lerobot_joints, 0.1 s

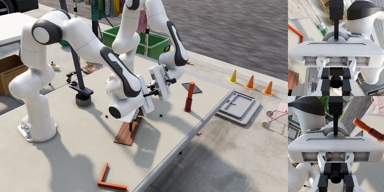R joints 14 12 13 134 111 73 -89, 489 37 279, 0 100 0, 50 0 -87, 22. L joints -8 8 22 141 100 81 -89, 489 64 279, 0 -100 0, -50 0 87, 15. Camera 1164 -1007 1012, -48 70 -53, 80 59 6
{"right_j1.pos": 13.7, "right_j2.pos": 11.9, "right_j3.pos": 13.1, "right_j4.pos": 134.1, "right_j5.pos": 111.1, "right_j6.pos": 73.2, "right_j7.pos": -89.3, "right_grip.pos": 28, "left_j1.pos": -8.2, "left_j2.pos": 7.7, "left_j3.pos": 21.7, "left_j4.pos": 140.8, "left_j5.pos": 99.8, "left_j6.pos": 80.5, "left_j7.pos": -88.9, "left_grip.pos": 19}

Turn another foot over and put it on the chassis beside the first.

{"right_j1.pos": 13.9, "right_j2.pos": 12.2, "right_j3.pos": 13.2, "right_j4.pos": 133.9, "right_j5.pos": 111.3, "right_j6.pos": 73.1, "right_j7.pos": -89.4, "right_grip.pos": 28, "left_j1.pos": -8.2, "left_j2.pos": 7.7, "left_j3.pos": 21.7, "left_j4.pos": 140.8, "left_j5.pos": 99.8, "left_j6.pos": 80.5, "left_j7.pos": -88.9, "left_grip.pos": 1}
